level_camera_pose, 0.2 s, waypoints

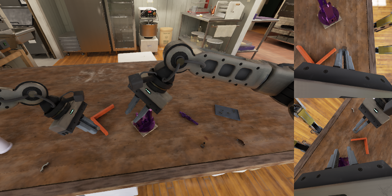R -43 278 248, -53 84 -8, -72 -40 57, 26. L -196 370 259, 51 86 6, -7 11 -99, 7. Base. Camera 471, 0 65 76, 100 0 0
R489569312447584492428460557026 L451593315551586506493511401007 B500500500

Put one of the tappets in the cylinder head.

R483573312442581492434459563026 L463589312562578507504506400000
